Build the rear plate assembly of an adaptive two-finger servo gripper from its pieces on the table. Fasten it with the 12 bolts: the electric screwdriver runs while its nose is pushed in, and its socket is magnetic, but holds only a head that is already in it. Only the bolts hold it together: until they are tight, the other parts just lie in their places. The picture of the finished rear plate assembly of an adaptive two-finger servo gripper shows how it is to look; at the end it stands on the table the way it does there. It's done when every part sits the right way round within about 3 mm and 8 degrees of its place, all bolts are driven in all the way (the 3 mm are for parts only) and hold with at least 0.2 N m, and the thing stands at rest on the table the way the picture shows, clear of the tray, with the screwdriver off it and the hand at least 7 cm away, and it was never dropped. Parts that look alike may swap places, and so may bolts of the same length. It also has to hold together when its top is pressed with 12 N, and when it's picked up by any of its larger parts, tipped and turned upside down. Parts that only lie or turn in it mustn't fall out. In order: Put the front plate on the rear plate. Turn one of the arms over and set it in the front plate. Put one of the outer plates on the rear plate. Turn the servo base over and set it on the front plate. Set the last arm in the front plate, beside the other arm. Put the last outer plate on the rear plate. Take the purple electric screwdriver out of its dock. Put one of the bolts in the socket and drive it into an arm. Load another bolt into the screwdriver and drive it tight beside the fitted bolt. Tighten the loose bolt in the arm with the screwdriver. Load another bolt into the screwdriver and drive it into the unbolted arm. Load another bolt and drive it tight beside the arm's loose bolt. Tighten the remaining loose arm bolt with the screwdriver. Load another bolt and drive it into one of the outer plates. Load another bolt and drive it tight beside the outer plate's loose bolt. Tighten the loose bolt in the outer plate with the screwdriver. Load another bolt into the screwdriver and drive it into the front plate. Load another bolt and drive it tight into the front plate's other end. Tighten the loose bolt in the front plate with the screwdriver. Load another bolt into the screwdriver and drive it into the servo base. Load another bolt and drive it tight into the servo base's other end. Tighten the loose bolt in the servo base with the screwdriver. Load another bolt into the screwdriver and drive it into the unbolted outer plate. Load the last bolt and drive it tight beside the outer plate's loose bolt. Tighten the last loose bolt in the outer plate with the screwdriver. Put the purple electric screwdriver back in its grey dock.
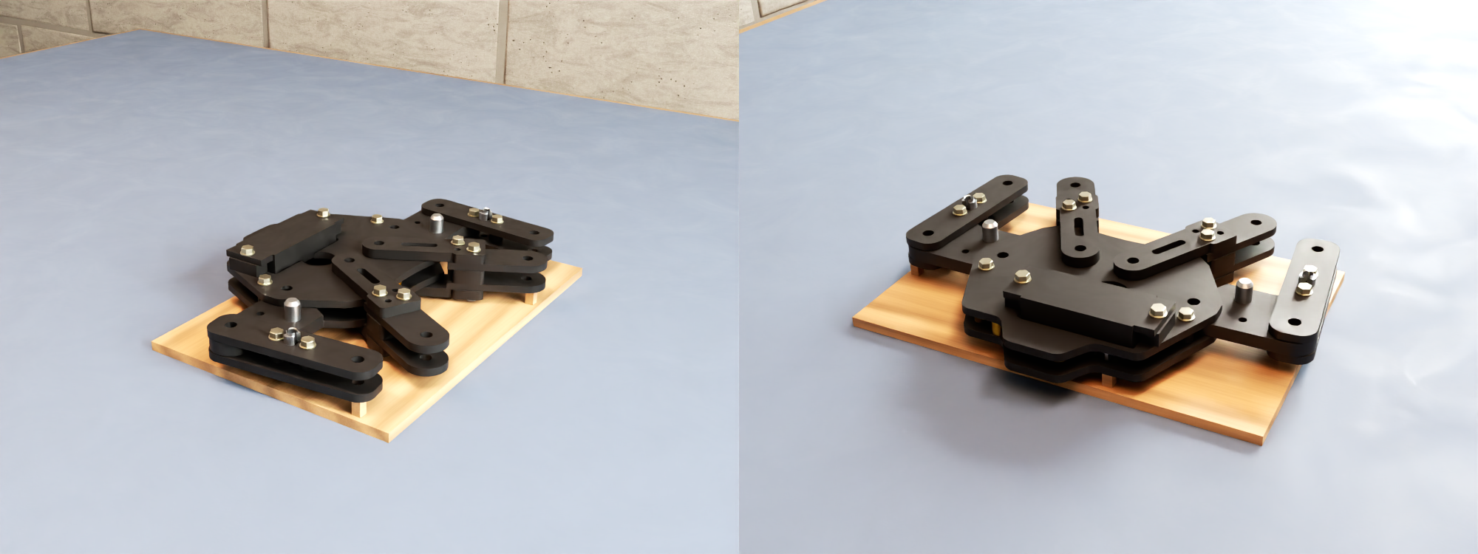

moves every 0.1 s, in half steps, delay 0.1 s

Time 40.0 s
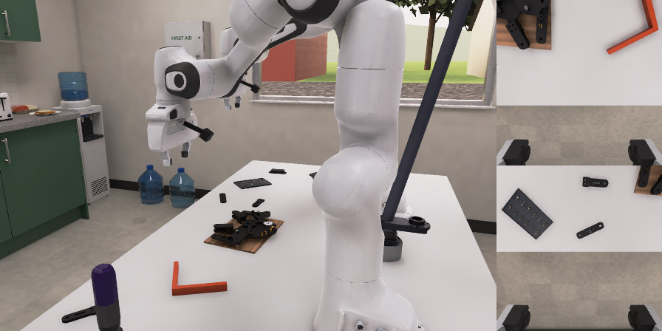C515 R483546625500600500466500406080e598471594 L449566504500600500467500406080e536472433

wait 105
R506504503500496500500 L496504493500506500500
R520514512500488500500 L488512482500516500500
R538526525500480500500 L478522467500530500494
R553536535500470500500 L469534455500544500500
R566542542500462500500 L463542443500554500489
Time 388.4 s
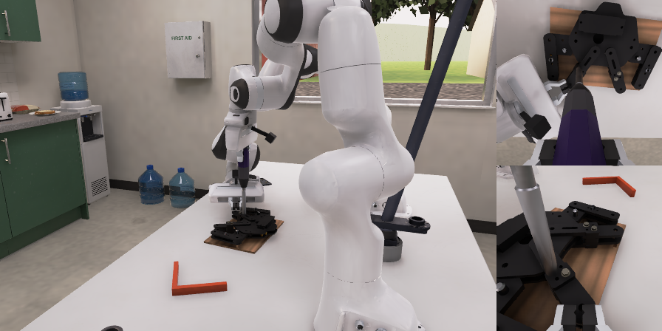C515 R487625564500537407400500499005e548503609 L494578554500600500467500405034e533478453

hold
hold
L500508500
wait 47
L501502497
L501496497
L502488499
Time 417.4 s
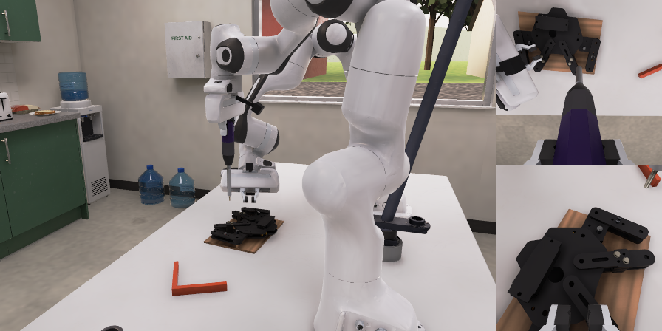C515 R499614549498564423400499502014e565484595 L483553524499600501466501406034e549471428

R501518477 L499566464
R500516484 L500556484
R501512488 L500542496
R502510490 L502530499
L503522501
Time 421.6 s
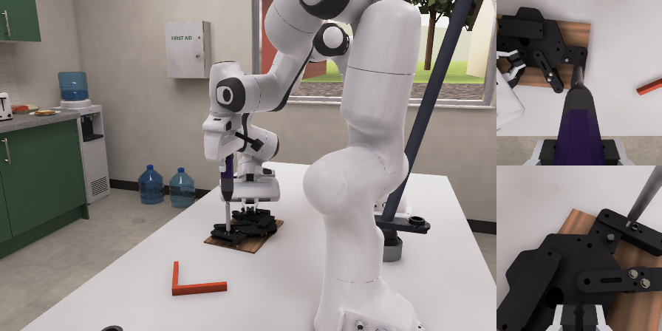C515 R499620542500567426400500500006e561487592 L482575516499600500467500406034e546471430

hold
hold
hold
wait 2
L500492500
L500486500
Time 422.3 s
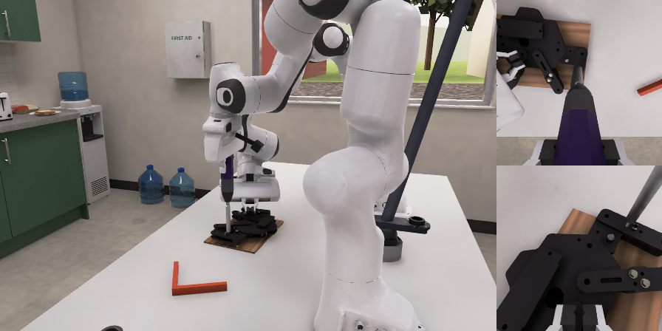C515 R499620542500567426400500500006e560487592 L482576516499600500467500406034e546471431

L499488498
hold
hold
hold
L500504500
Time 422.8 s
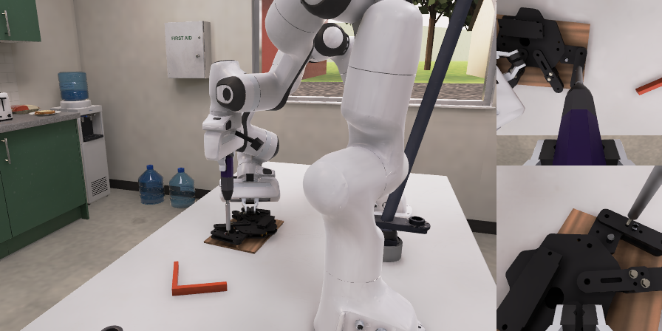C515 R499620542500567426400500500006e560487592 L482575516499600500467500406034e546471430

L500508500
L500506500
hold
L500498500
hold
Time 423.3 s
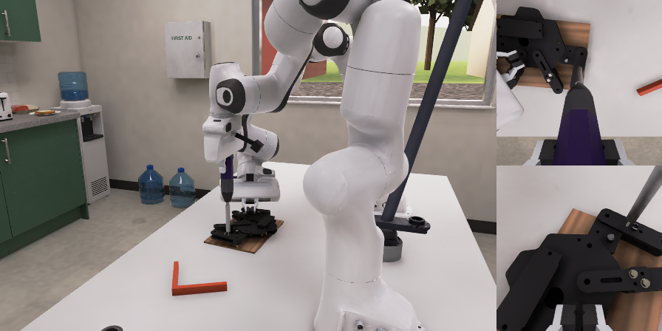C515 R499620542500567426400500500006e561487592 L482576516499600500467500406034e546471430

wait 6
L501500502
L501502502
L500504500
L500504500
L500504500
L500502500
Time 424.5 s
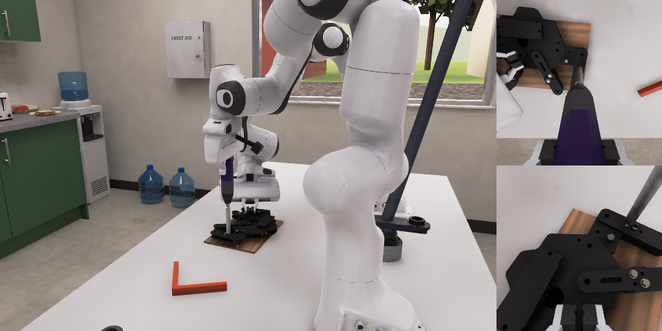C515 R499620542500567426400500500006e561487592 L482577516499600500467500406034e545471431

hold
hold
hold
hold
hold
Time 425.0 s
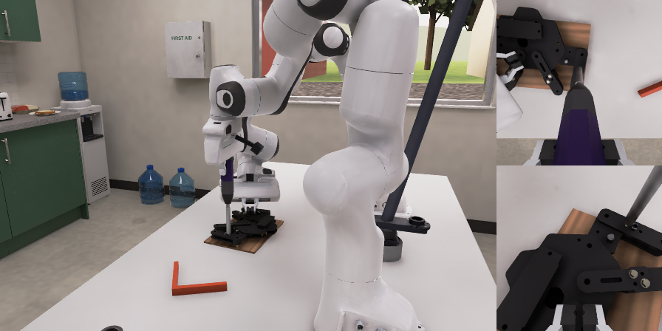C515 R499620542500567426400500500006e561487592 L482578516499600500467500406034e545471431

hold
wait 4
Re496504522
Re493508542
Re492512549
R500500500e492514549
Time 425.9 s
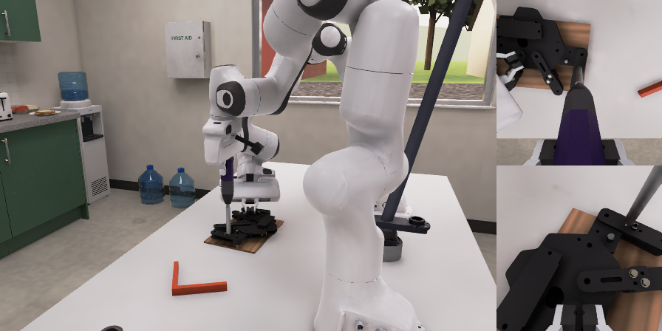C515 R499620542500567426400500500006e560488597 L482578516499600500467500406034e545471431

Re492516552
Re493520556
Re493522558
Re493526558
Re495528559
